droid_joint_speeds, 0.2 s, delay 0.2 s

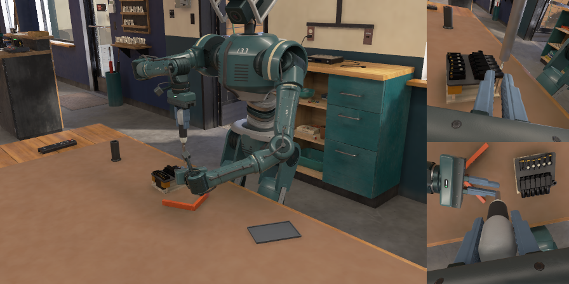R joints 84 12 -81 102 86 -99 87, 383 22 285, 0 0 -100, 2 -100 0, 35. L joints 29 22 -43 65 118 -86 77, 386 32 112, -40 -90 -15, -91 41 0, 11. Torso joints 461. Base. Camera 1211 1233 722, -59 -74 -33, -77 63 -3

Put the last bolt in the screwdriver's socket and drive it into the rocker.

[-0.04, 0.17, -0.03, 0.06, -0.03, 0.05, -0.11, 1.00, 0.03, 0.09, 0.02, 0.03, 0.00, -0.05, 0.04, 0.54, 0.012, 0.000, 0.000, 0.00]
